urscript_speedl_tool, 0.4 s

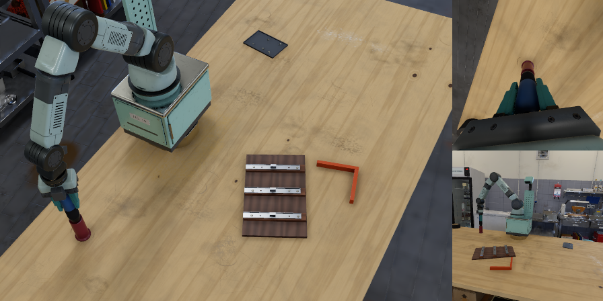R -524 1302 914, 0 100 0, 99 0 16, 36. Camera 1465, -5 77 64, 100 6 0

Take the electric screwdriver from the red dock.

speedl(in_tool([-0.002, -0.001, -0.038, 0.00, 0.00, 0.00]), a=5)
rq_move(254)
